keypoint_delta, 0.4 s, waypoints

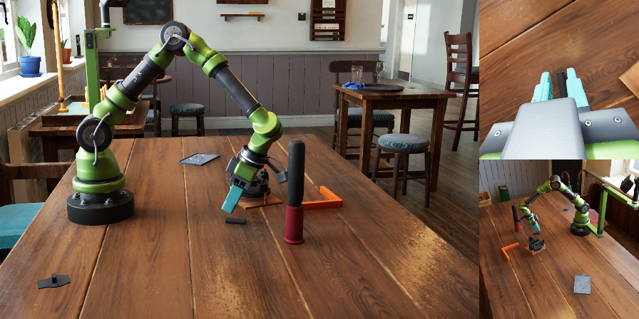R -23 439 1211, -41 91 8, 19 0 98, 25. Camera 489, 0 26 97, 100 0 0

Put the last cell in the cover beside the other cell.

R440513512595523481595523481
